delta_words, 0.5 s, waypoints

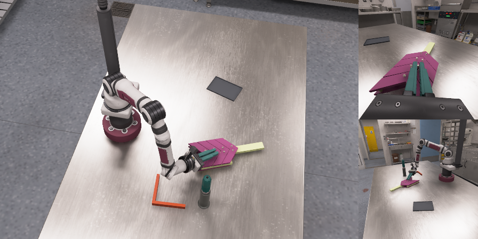R 163 1463 923, 76 34 55, 56 10 -83, 6. Camera 1514, 1 80 60, 100 -1 0

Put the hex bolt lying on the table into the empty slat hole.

R left 1 down 3 away 1 tipaway 0 open 14
